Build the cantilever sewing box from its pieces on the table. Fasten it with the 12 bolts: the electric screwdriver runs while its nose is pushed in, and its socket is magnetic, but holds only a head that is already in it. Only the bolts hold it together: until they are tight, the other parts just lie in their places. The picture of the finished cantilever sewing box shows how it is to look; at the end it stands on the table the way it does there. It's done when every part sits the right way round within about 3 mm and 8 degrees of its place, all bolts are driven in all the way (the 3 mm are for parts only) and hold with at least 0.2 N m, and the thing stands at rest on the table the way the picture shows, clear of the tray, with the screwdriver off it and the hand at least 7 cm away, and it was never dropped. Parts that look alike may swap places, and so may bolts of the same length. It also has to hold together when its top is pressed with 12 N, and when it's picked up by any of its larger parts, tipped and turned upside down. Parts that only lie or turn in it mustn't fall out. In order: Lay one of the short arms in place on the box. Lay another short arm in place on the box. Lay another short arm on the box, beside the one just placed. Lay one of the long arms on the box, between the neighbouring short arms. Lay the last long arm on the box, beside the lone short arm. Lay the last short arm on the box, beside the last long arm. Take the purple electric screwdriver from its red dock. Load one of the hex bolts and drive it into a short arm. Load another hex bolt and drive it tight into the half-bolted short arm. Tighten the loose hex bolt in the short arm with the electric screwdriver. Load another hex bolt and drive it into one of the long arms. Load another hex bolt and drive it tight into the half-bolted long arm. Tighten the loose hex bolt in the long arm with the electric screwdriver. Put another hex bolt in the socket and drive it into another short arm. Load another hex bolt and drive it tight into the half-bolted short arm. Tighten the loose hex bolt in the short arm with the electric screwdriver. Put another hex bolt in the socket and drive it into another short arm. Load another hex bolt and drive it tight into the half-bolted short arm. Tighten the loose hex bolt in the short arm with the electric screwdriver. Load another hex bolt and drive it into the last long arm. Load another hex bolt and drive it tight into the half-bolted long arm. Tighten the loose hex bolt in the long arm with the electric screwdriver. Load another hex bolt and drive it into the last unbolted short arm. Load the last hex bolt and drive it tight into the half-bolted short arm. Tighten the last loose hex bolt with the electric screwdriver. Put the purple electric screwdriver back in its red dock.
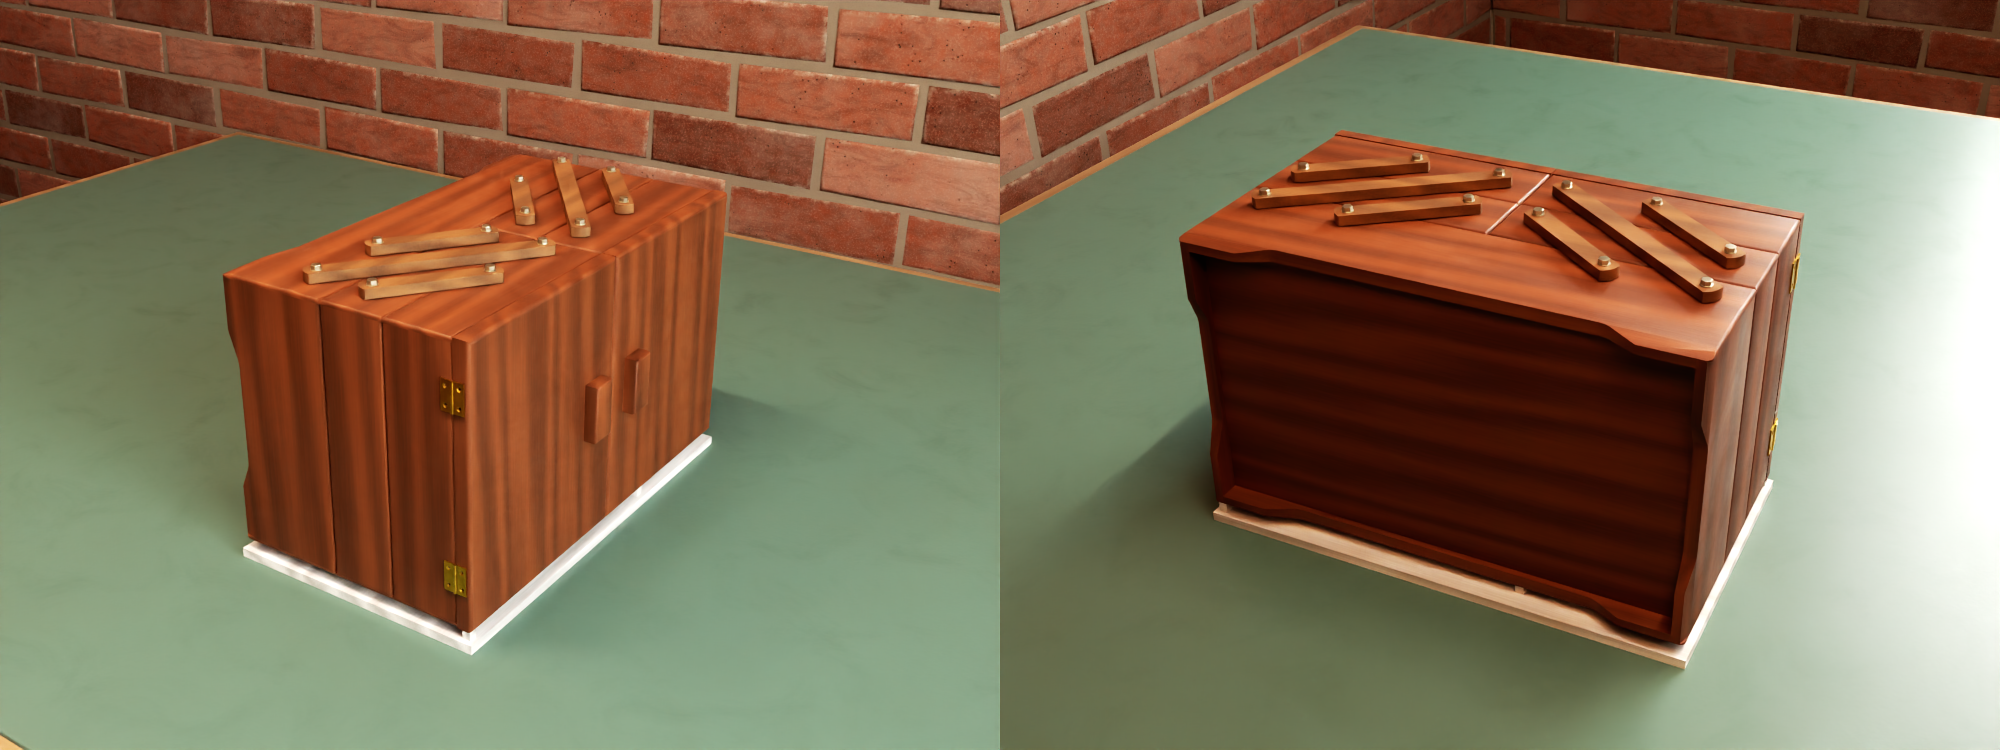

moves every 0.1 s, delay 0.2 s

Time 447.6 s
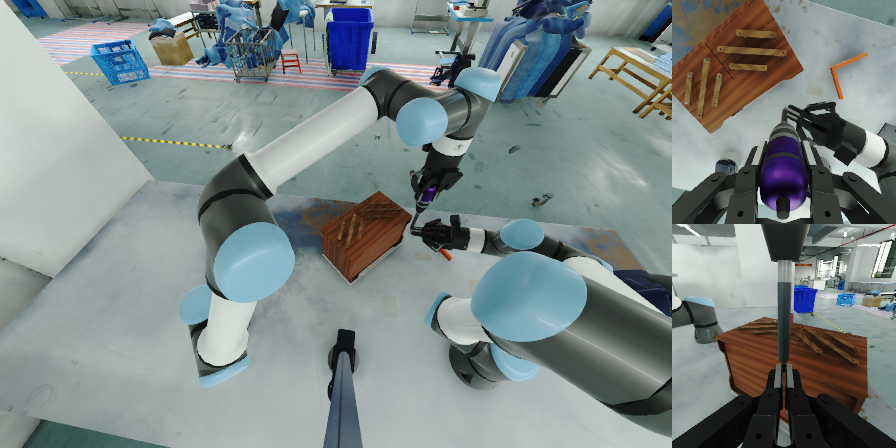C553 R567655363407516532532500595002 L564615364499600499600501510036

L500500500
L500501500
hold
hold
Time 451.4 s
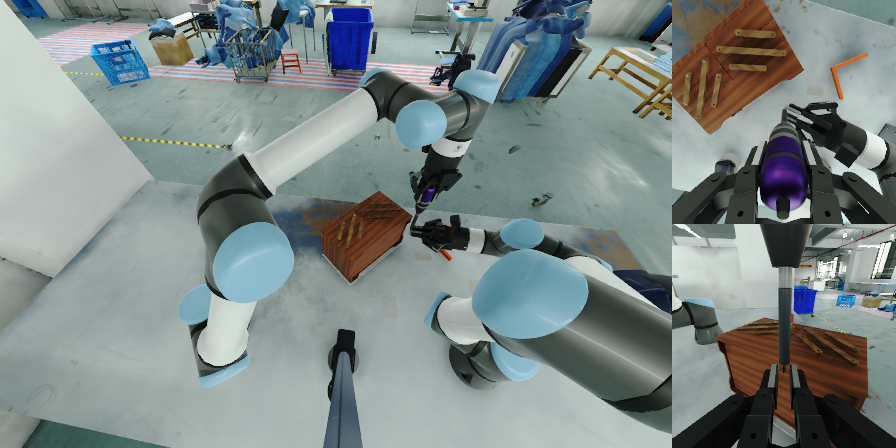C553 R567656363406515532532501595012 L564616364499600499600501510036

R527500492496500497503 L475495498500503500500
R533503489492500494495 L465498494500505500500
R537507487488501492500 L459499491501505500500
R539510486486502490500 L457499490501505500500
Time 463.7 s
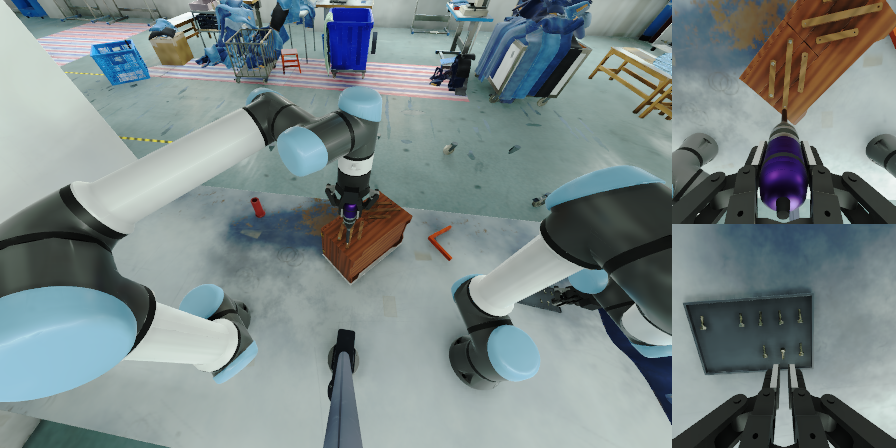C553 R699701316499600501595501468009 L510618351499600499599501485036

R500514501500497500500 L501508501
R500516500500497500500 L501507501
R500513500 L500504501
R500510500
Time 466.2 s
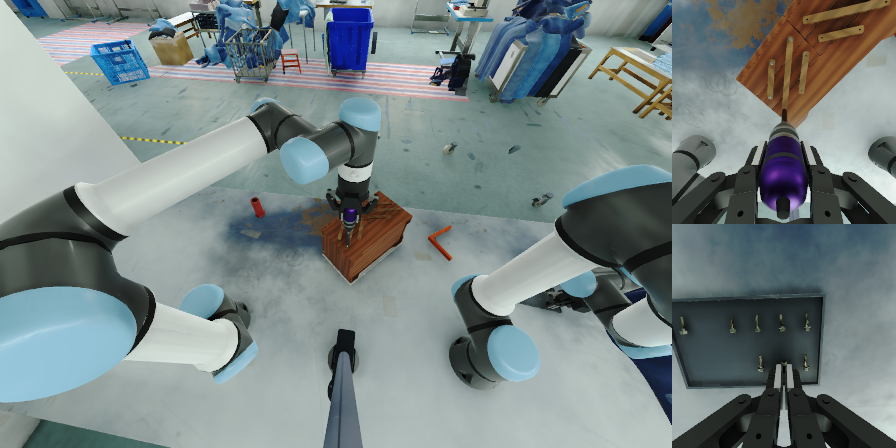C553 R699709317499600500596501472002 L510623352499600499599501485036

R500497500
R500491500
R501486500
R500485499
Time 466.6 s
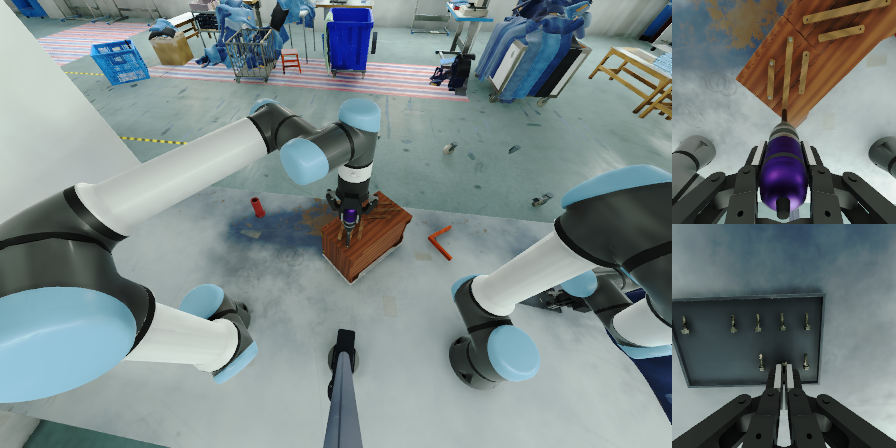C553 R699709317499600500596501472002 L510623352499600499599501485036

R500489499
hold
hold
hold
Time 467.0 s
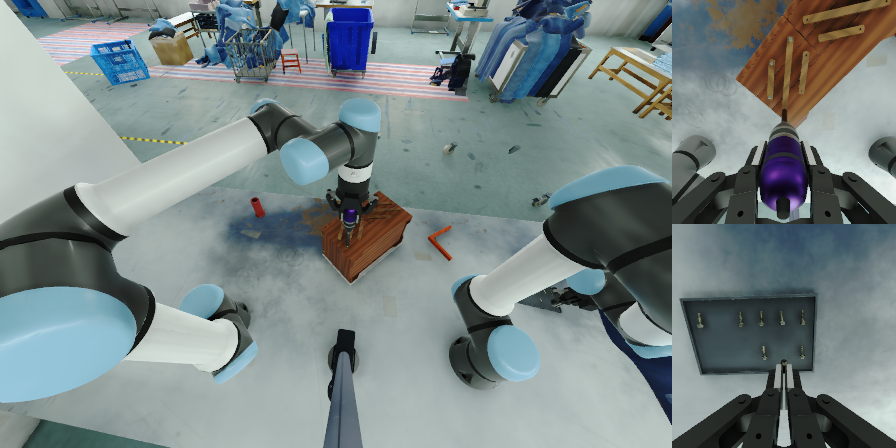C553 R699703316500600501596500472002 L510623352499600499599501485036

hold
hold
hold
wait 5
L500500500
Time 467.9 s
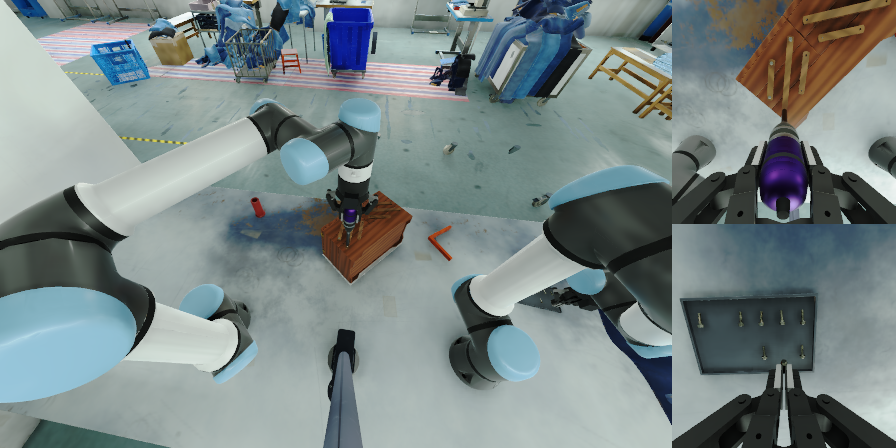C553 R699703316499600500596501472002 L510623352499600499599501485036

L499500500
L499500500
hold
hold
hold
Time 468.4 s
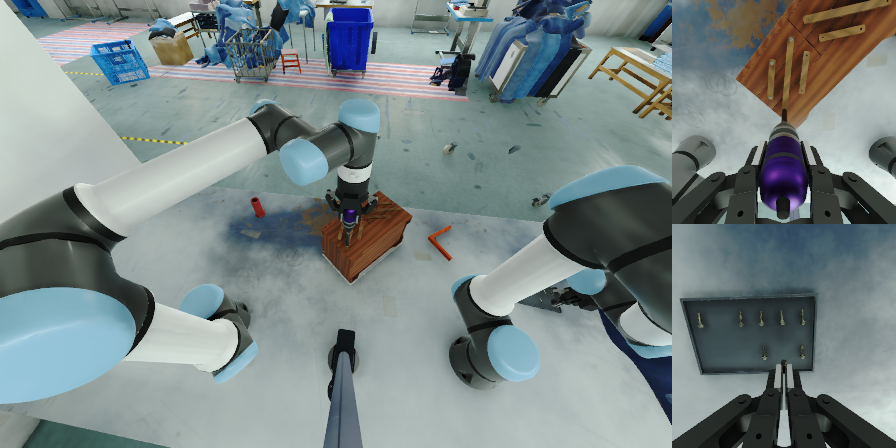C553 R699703316499600500596501472002 L510623352499600499599501485036

hold
hold
hold
hold
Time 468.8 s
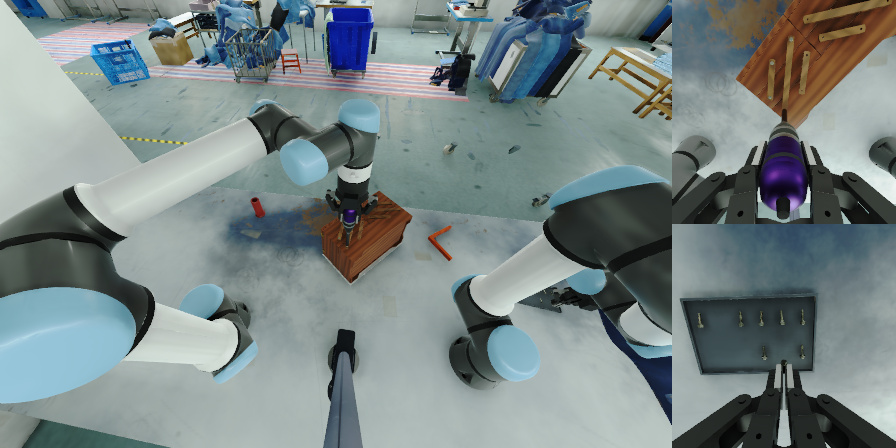C553 R699703316499600500596501472002 L510623352499600499599501485036

hold
hold
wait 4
L499499501
L499500501
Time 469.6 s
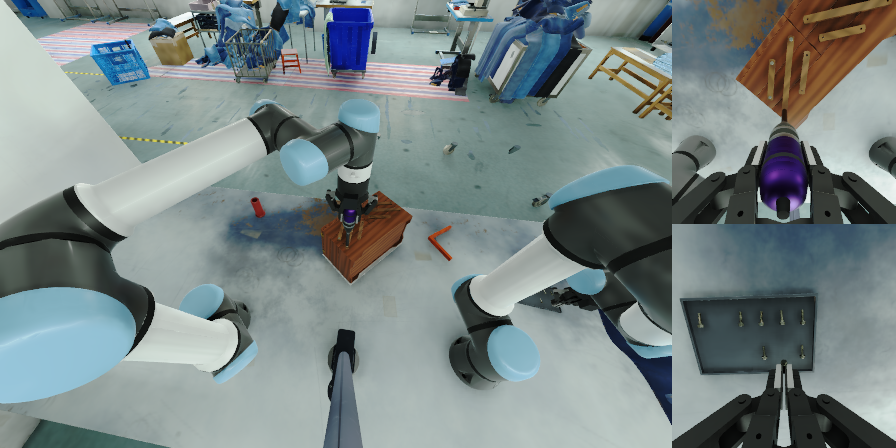C553 R699703316499600500596501472002 L510623352499600499599501485036

hold
L500501500
L500502500
hold
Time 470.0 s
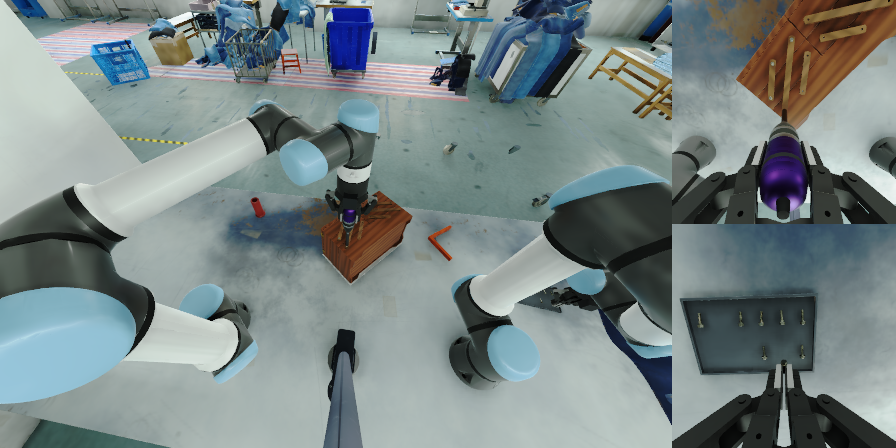C553 R699703316499600500596501472002 L510624352499600499599501485036

L500500500
hold
hold
hold
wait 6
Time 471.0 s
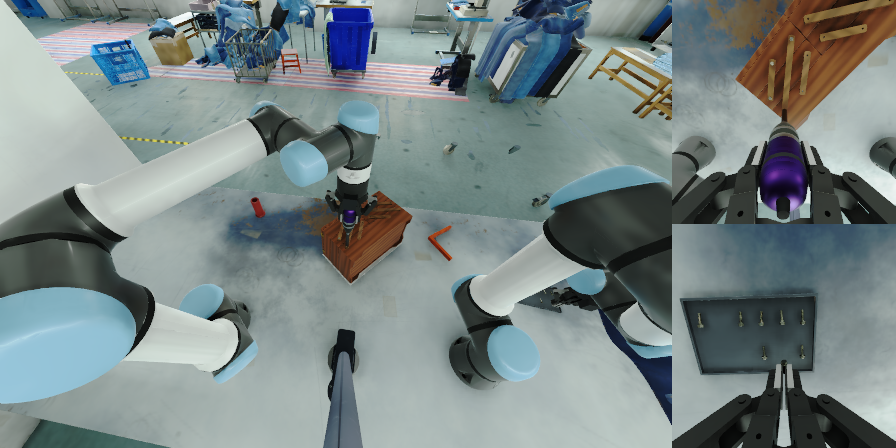C553 R699703316499600500596501472002 L510624352499600499599501485036

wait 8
R499498501500498501500 L500501500
R496492502502495502500 L500503500
R491487504504492504500 L500504500
R483485505505489506500 L499505500
R475484507506487508500 L499505500
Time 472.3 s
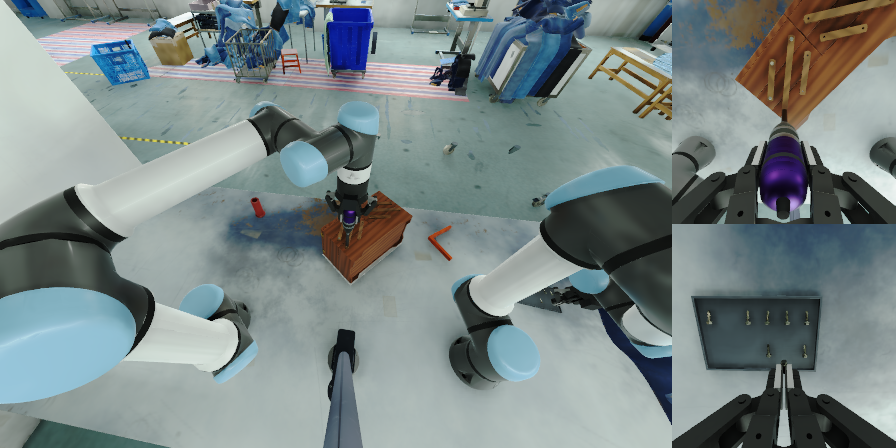C553 R698701317497600502597503477002 L510625352499600499599501485036

R469484510507486508500 L499505500
R465485512507486508500 L500505500
R464486513507487508500 L500505500
R463486514508487509500
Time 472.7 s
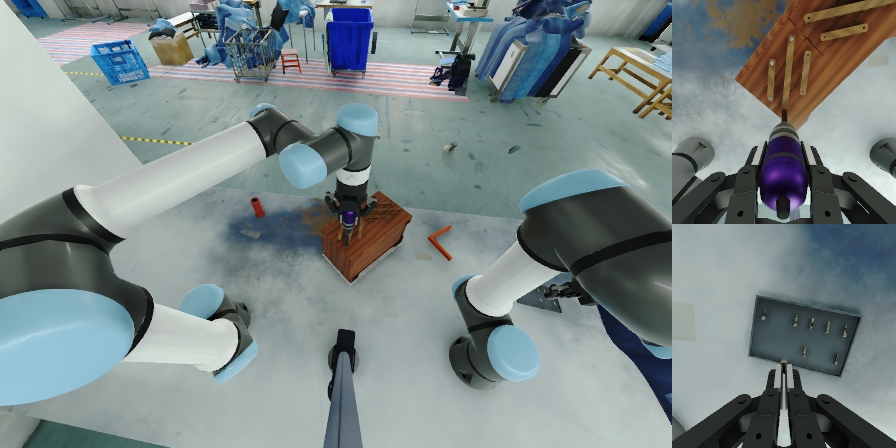C553 R686694321486599510599514497002 L509625352499600499599501485036

R462485514508487509500
R462485514508487509500
R461486514508487509500
R460487514509487509500
